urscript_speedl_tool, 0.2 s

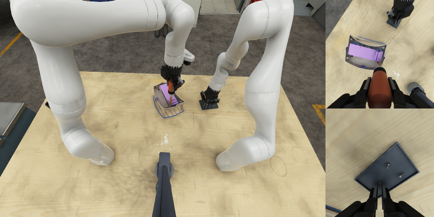R 289 776 500, -12 98 -18, 83 0 -56, 8. L 44 519 443, 0 100 0, 60 0 -80, 36. Camera 810, 0 86 51, 100 0 0

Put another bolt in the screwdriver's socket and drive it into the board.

speedl(in_tool([0.004, 0.000, 0.017, 0.00, 0.00, 0.00]), a=5) # right
rq_move(228) # right
speedl(in_tool([0.001, 0.001, 0.012, 0.00, 0.00, 0.00]), a=5) # left
rq_move(194) # left
